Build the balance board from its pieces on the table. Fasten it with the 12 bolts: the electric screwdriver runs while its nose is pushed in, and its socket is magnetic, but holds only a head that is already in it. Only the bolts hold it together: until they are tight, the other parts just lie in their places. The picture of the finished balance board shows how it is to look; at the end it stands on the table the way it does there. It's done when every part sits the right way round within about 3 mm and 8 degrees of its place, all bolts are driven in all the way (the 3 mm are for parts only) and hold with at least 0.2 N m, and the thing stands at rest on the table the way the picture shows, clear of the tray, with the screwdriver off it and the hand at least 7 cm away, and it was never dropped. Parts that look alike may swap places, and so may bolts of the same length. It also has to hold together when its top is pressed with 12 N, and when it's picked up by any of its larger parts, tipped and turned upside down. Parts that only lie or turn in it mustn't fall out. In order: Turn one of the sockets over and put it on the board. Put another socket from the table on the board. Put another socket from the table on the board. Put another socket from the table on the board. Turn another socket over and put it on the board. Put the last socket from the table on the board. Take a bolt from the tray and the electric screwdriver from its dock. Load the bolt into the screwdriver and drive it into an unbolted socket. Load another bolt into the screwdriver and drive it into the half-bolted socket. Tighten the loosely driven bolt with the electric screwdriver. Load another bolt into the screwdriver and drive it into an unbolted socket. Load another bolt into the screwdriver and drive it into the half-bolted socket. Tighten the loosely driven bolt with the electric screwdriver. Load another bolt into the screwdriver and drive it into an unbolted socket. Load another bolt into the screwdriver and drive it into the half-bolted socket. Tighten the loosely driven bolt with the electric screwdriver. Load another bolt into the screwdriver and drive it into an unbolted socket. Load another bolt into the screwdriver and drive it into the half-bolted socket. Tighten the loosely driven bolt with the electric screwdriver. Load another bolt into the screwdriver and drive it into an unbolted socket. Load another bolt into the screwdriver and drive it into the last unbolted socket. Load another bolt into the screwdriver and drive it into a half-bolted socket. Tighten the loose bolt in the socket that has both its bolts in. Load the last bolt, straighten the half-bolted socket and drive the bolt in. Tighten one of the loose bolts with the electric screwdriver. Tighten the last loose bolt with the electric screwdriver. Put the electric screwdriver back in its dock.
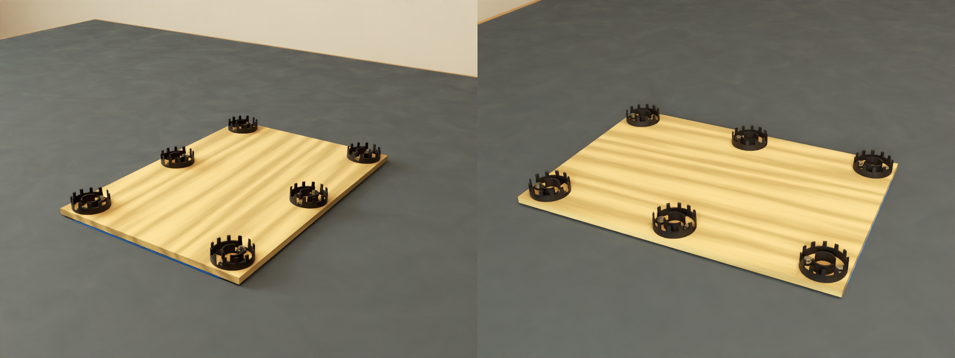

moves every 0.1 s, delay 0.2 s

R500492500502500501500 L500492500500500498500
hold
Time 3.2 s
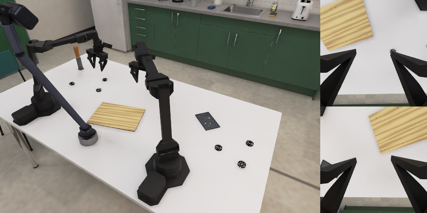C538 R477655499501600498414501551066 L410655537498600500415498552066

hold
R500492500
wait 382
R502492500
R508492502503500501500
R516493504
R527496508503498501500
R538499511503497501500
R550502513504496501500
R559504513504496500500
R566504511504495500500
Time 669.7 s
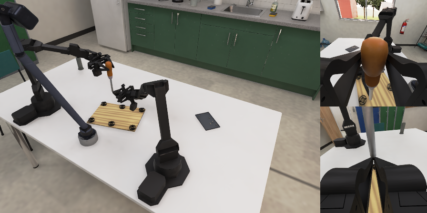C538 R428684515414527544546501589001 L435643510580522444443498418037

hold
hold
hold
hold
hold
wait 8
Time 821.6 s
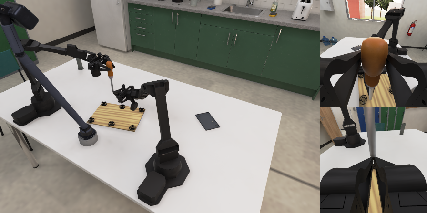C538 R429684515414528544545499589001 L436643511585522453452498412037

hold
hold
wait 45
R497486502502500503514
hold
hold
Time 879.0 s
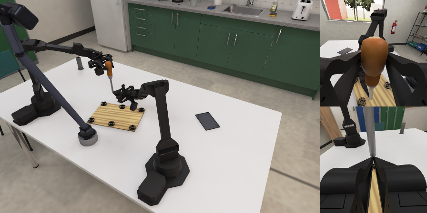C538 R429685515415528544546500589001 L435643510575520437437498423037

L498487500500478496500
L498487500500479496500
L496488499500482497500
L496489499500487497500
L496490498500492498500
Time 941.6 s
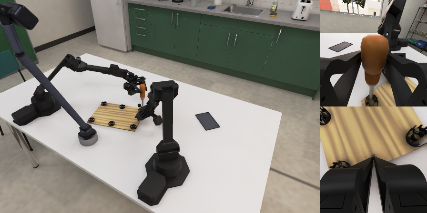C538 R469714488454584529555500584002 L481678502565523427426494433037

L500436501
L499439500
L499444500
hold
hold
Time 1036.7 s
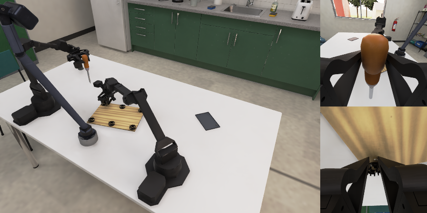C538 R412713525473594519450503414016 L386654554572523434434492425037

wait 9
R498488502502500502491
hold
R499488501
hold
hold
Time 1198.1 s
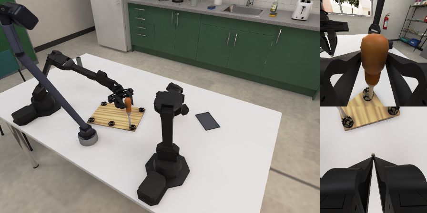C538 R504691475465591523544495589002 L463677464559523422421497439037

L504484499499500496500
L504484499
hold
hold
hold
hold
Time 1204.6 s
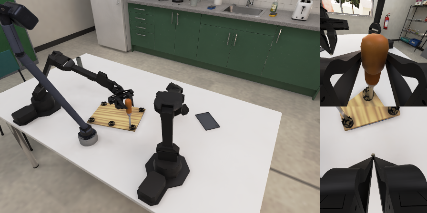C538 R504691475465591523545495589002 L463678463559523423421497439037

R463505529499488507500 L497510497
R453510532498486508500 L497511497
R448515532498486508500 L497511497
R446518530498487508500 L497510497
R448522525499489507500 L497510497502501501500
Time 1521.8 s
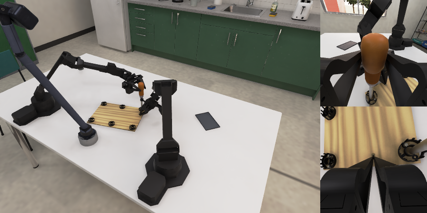C538 R471714498447585501527516595002 L478678507570523432431497428037

L499452496499499494500
L497452493499499494500
L495453490499499495500
L493458488499499496500
L493463490
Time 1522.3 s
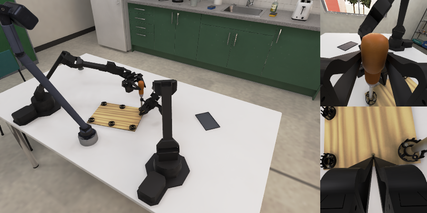C538 R471714498447585501527516595002 L479675507570523433432496427037

L494468494500499495500
L497478499499499496500
L499486503499499497500
L500486504499499497500
L500486504
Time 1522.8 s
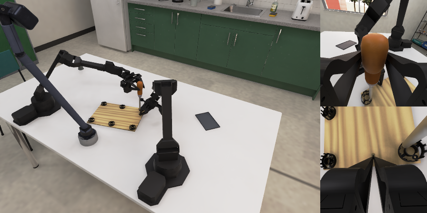C538 R471714498447585501527516595002 L477675505570525434433494426037

hold
hold
hold
hold
hold
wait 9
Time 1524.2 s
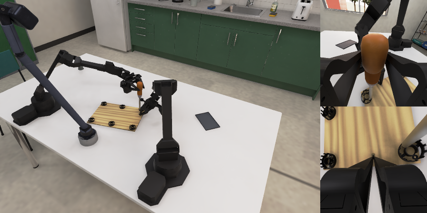C538 R471714498447585501527516595002 L477676505570525434433494426037

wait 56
L501482503
L501484504
L501484505
L501485505
L501486505
L501487505
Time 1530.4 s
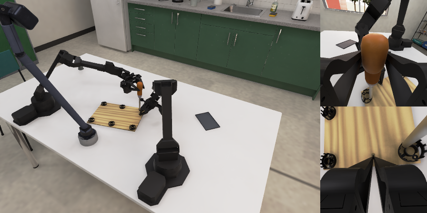C538 R471714498447585501527516595002 L477676506571525434433494426037

L502487504
hold
hold
hold
hold
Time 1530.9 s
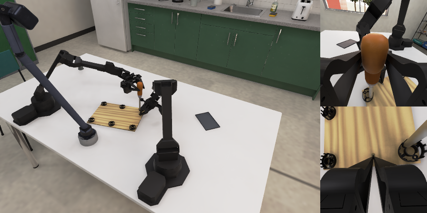C538 R471714498447585501527516595002 L477677506571525434433494426037

hold
hold
hold
hold
hold
hold
hold
hold
hold
hold
hold
hold
hold
hold
hold
hold
hold
hold
hold
hold
hold
hold
hold
hold
hold
hold
hold
hold
hold
hold
hold
hold
hold
hold
hold
hold
hold
hold
hold
hold
hold
hold
hold
hold
hold
hold
hold
hold
hold
L502482501
L503481498
L503481497
L503482498
L502483499
L502484500
L502485501
L502485502
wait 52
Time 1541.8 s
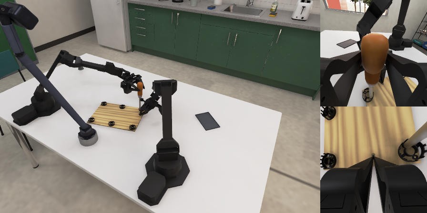C538 R471714498447585501527516595002 L477677506571525434433494426037

hold
hold
L502482502
L501470502500500494500
L500458502500500493500
L500452501500500492500
L500447501
L501443501
L501441501
L501444501500499491500
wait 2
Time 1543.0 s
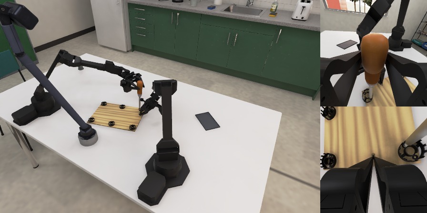C538 R471714498447585501527516595002 L477674506571525434433494426037

L500456500
hold
L500457500
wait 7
R499499500501499499500 L498458501499500493500
R500489505503500500500 L495459502499500494500
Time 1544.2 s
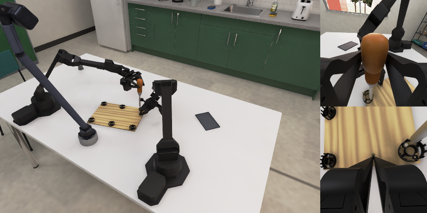C538 R471714498447585501527516595002 L477672507571525434433495426037

R501480508504501501500 L489456503499502494500
R501472509505501502500 L481450506499504494500
R495463509506500506500 L470445509499506494500
R486458510508499510500 L460438511498509493500
R474458509509499514500 L450434511498511493500
R463459509511499518500 L443432507498514493500
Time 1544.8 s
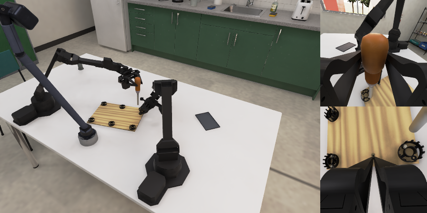C538 R471710498445584502526515595002 L471667507568524430429494429037

R454462509512500521500 L440432503498516493500
R448468508512501522500 L439432499498518493500
R448470509511504523500 L441432495498519493500
R451469511512506523500 L444432491500520493500
R456468513512508523500 L449435487501521494500
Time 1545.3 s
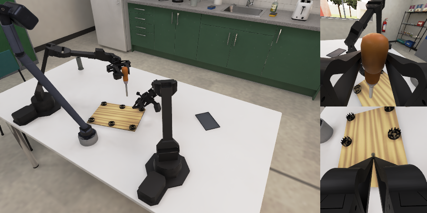C538 R459701500429570509523511597002 L454652510555520419418494443037

R461469516512510522500 L455440484503521494500
R465470518512512520500 L464451484503519495500
R468471518511513518500 L475468488503515496500
R471472518510513516500 L484484492502511498500
R472473519508512513500 L490497497
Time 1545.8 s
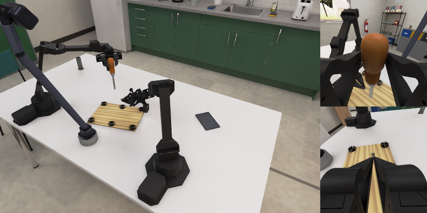C538 R442691506414544526530502595002 L437638506531520407406494467037

R474476519507510510500 L495504501
R476481517505507507500 L497504503
R479484515504504505500 L498501503500501498500
R484487511502502504500
R488489508
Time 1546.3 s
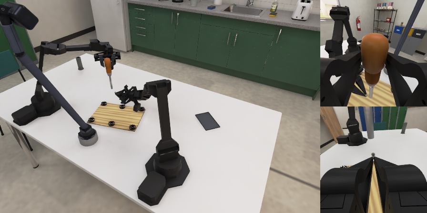C538 R432684513414527543544499590002 L433639505522523405403494477037

L499491502
hold
hold
hold
hold
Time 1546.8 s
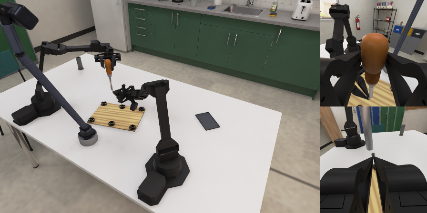C538 R429684514414526544545499589002 L433641505521523405403493477037

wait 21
L499489501
hold
hold
hold
hold
hold
hold
L501490502
L502491503
L503491504
L502490504
L500489503
L498489502
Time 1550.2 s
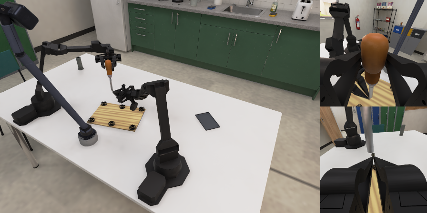C538 R429684515414526544545499589002 L433642506521523405403492477037

hold
L498489500
hold
hold
hold
hold
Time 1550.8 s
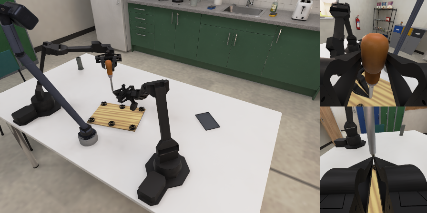C538 R429684515414526544545499589002 L433642506521523405403493477037

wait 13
L497488500
L496488500
L496488499
hold
L496487499
hold
hold
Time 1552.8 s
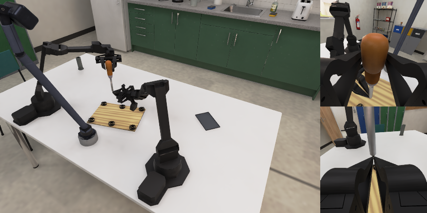C538 R429684514414526544545499589002 L433643506521523405403493477037

hold
hold
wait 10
L496486499500498496500
L497486501500495496500
L497486502500491496500
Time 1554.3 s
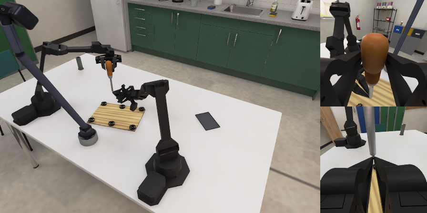C538 R429684514414526544545499589002 L433643506521523405403493477037

L498486502500486496500
L498486502501482495500
L499486500501480495500
L499487500501479495500
L499486500500478495500
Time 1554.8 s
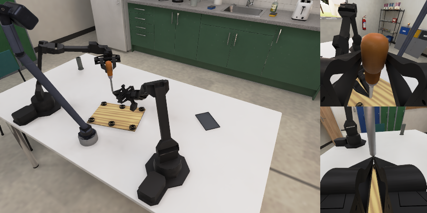C538 R429684514414527544545499589001 L434644507532523408406493465037

L499486500500478495500
L499486501501478495500
L499486501501478495500
L499486501501478495500
L498486502500478495500
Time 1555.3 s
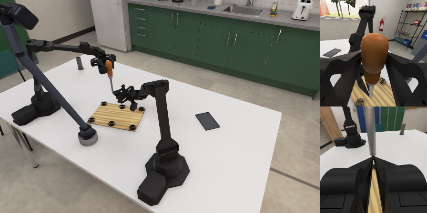C538 R429684514414527544545499589002 L435644508558523422421495439037

L498486502500478495500
L498486502500478495500
L498485502501478495500
L497485502501478495500
L497485501501479495500
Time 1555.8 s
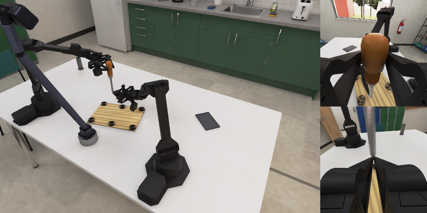C538 R429684514414527544545499589002 L435643510579522443442497419037

L496486501500482496500
L496488501500486497500
L495489500499491497500
hold
hold
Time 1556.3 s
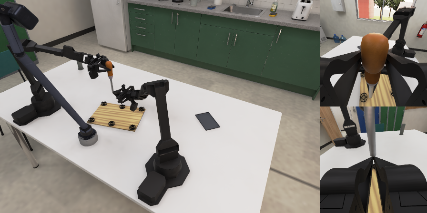C538 R429684515414527544545499589001 L436643511592522468467499406037

L496487499
hold
hold
hold
hold
hold
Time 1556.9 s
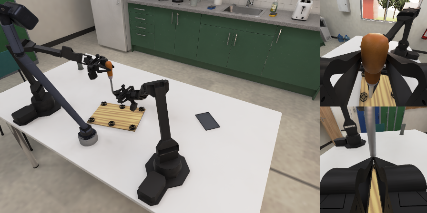C538 R429684514414527544545499589001 L435643512593521470470498405037

hold
hold
hold
hold
hold
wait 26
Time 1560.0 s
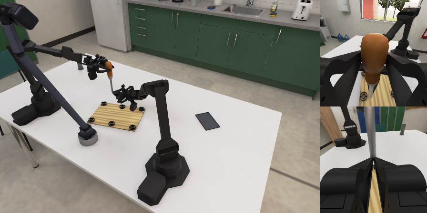C538 R428684514414526544545500589001 L435644511593522470470499405037

hold
hold
hold
hold
hold
R499486503502500502515
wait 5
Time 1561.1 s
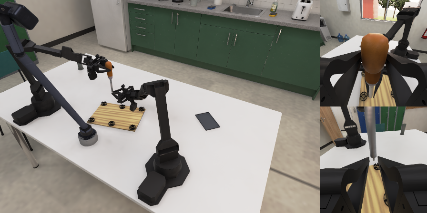C538 R428684514414527543545500589016 L435644511593522470470499405037

R501485503
R505484501504500502500
R510484498
R517485495505500501500
R521485492506499500504
R522485489507497499500
R519484488509494497500
R512483490513491496500
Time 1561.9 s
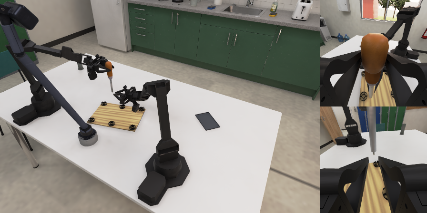C538 R432685512414527543544498590020 L435644511593522470470499405037

R504483491516487494500
R496489490516484492500
R491493490516482491504
R490494492517481490500
R491496493518481490506
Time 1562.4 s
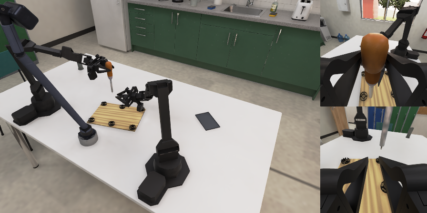C538 R435685506410531532527481594020 L435644511593522470470499405037

R492496493518481490500
R493496493518481490500
R494496493517481490500
R495498493517481489504
R496499493517481489500
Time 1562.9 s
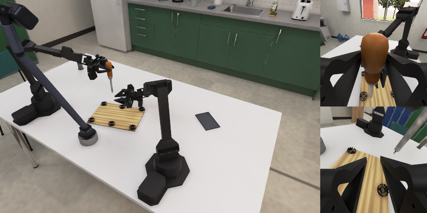C538 R433687503410539518502462592026 L435644511593522470470499405037

R498500494517481489500
R499501495517481489500
R501501497517481489505
R502501498517480489500
R504502499516480488500
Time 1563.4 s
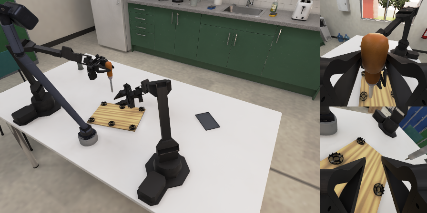C538 R434690500414551505473447580034 L435644511593522470470499405037

R506502500516480488500
R507502502516481488504
R509502503516481488500
R510502504515481487500
R512502505515481487500
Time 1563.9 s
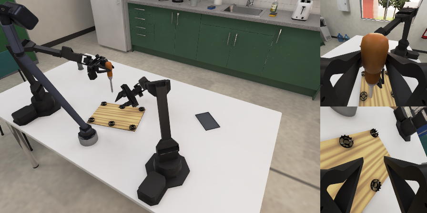C538 R438695499426567494443441557039 L435644511593522470470499405037

R513501506515481486505
R514501509515481486500
R516500511515481486500
R518500512515481486500
R520498513514482485504
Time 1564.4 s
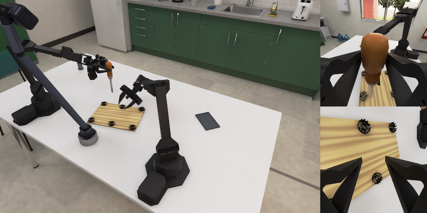C538 R444698500441580491422446533044 L435644511593522470470499405037

R521497514514482485500
R521496515513482484500
R521495517513482484500
R523494518513483483505
R525491520513483483500
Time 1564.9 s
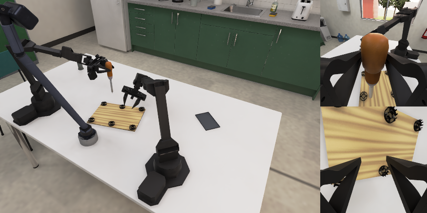C538 R454701505464593492407464503048 L435644511593522470470499405037

R527489521513483483500
R527487522512484483500
R525488522511486483503
R521493521510488486500
R515500518508490489500
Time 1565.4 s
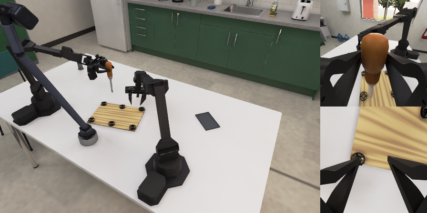C538 R466700511488599500403488479056 L435644511593522470470499405037

R509507512506493492500
R505511508504495495500
R501509505
R499507502
hold
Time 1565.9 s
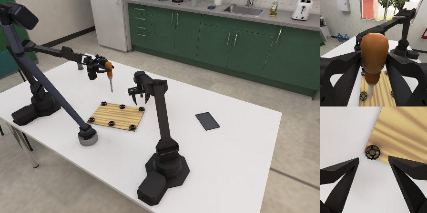C538 R471704515499600505404500471056 L435644511593522470470499405037

R497499501
hold
hold
hold
hold
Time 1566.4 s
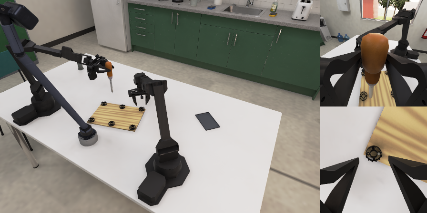C538 R471706516499600505404501471056 L435644511593522470470499405037

hold
hold
hold
hold
hold
hold
L498484499
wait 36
R497496501
R497497500
R497500500501499500503
R497503500
R496506501501500500493
R496509502
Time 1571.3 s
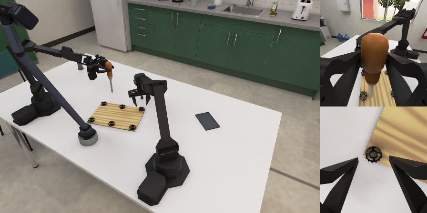C538 R471707515500600505404501471059 L435644511593522470470499405037

R496510502501500501496
R496509501
R496506501
R497503501
R497501502
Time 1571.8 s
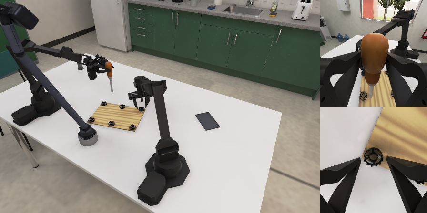C538 R471712516500600504404501471050 L435644511593522470470499405037

R497500502
R497498502502500500503
hold
R498496502502500500495
hold
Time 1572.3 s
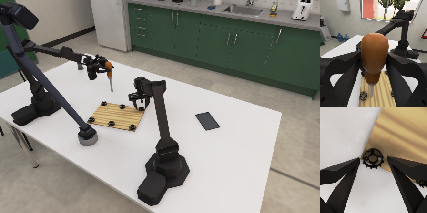C538 R471714516500600505404501471053 L435644511593522470470499405037

R497495501501500501500
hold
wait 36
R497493503
R497491504
R497490504
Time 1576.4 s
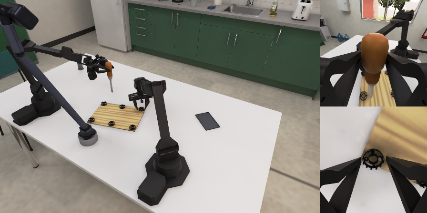C538 R471714516500600505404501471048 L435644511593522470470499405037

R497489506
R496489507
hold
hold
hold
